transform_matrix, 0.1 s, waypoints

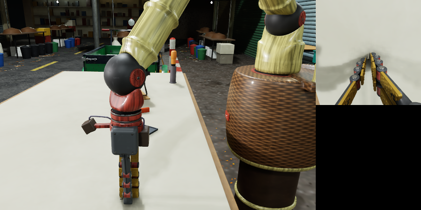R 532 499 19, 0 0 -100, 2 -100 0, 12. Base. Camera 451 999 400, 3 -95 -31, -100 -4 1
matrix: 1.000 0.019 0.000 0.532 0.019 -1.000 -0.003 0.499 0.000 0.003 -1.000 0.019; gripper: 0.012
base: 0.000 0.000 0.000

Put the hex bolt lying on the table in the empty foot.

matrix: 1.000 0.019 -0.002 0.532 0.019 -1.000 -0.005 0.499 -0.002 0.005 -1.000 0.017
base: 0.000 0.001 0.000
